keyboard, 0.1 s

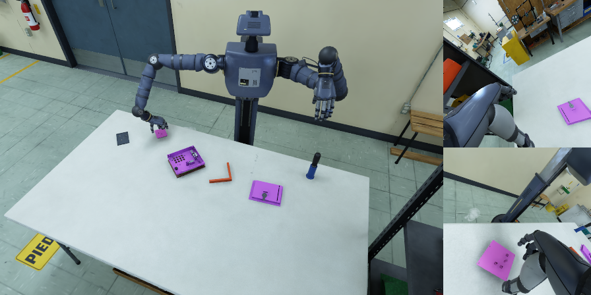R -411 1216 1364, 1 100 0, 93 -1 38, 56, tips 15 -2 124, 15 96 125, 7 43 74, -10 40 64, -21 39 57. L 403 725 938, 0 100 0, 10 0 100, 96, tips 15 12 123, 21 -106 124, 4 -106 125, -13 -107 122, -28 -104 102. Base. Camera 2042, 0 71 70, 100 0 0

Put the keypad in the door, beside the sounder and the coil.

R> ring 0 0 2
